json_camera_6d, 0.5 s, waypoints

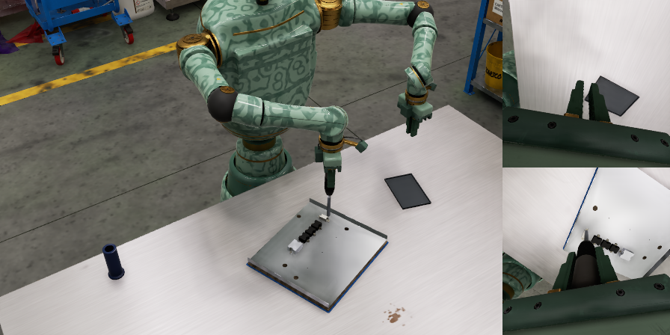R 228 34 1801, 6 76 65, 0 65 -76, 29. L 522 -119 2028, 6 77 64, 49 53 -69, 10. Base. Camera 1380, -5 -77 -64
{"right": {"position": [0.228, 0.034, 1.801], "rotation": [0.998, -0.046, -0.040, -0.001, 0.650, -0.760], "gripper": 0.029}, "left": {"position": [0.522, -0.119, 2.028], "rotation": [0.869, -0.354, 0.344, 0.491, 0.533, -0.690], "gripper": 0.010}, "base": [0.000, 0.000, 0.000]}

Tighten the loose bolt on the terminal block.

{"right": {"position": [0.229, 0.036, 1.802], "rotation": [0.998, -0.048, -0.042, -0.001, 0.647, -0.762], "gripper": 0.000}, "left": {"position": [0.521, -0.119, 2.028], "rotation": [0.869, -0.354, 0.345, 0.490, 0.533, -0.690], "gripper": 0.010}, "base": [0.000, 0.000, 0.000]}
